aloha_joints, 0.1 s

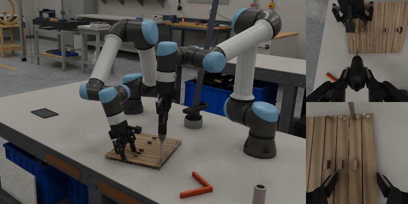R joints 25 35 95 128 69 -84, 545 45 30, -17 30 -94, 94 32 -6, 85. L joints 13 0 109 109 90 -58, 487 181 221, 1 0 -100, -95 -32 -1, 35. Camera 1555 1042 698, -72 -62 -29, -66 75 3
[0.233, -0.001, 1.902, 1.901, 1.567, -1.012, 0.41, 0.432, 0.609, 1.665, 2.241, 1.209, -1.462, 1.00]

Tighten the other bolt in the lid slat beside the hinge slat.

[0.231, -0.006, 1.875, 1.871, 1.565, -1.014, 0.29, 0.432, 0.611, 1.673, 2.259, 1.209, -1.462, 1.00]
